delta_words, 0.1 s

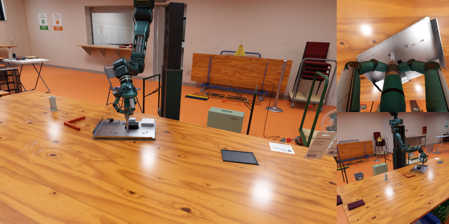R -190 374 994, -2 100 -2, -57 0 82, 24, tips 0 -21 136, 18 10 136, -16 9 136. Base. Camera 494, 2 34 94, 100 -5 0

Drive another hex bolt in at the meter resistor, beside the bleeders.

R right 3 up 1 away 1 tipleft 1 close 15t500514492i481486483m517487484 B500500500
